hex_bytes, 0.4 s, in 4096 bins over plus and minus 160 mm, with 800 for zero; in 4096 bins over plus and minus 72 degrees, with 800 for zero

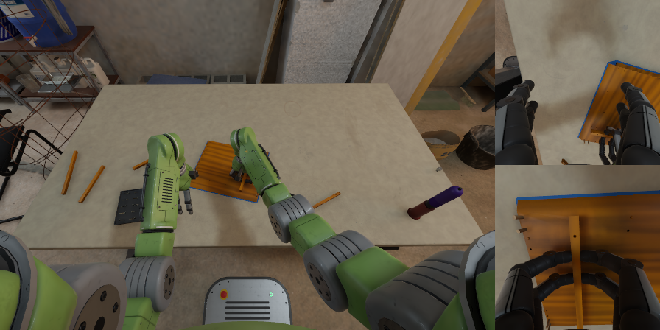R -13 781 455, 0 100 -1, -97 0 26, 6, tips 18 -12 130, 18 10 130, -18 10 130, -18 -11 130. L -214 679 338, 0 100 0, 0 0 100, 126, tips 18 74 147, 18 -74 147, -18 -74 147, -18 74 147. Base. Head 0 56. Camera 1559, 0 83 56, 100 0 0

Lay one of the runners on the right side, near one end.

80A80E86D800800800FFF800800800800800800800800800800800800800800800800800800000800800800800800800800800800800800800800800800800800
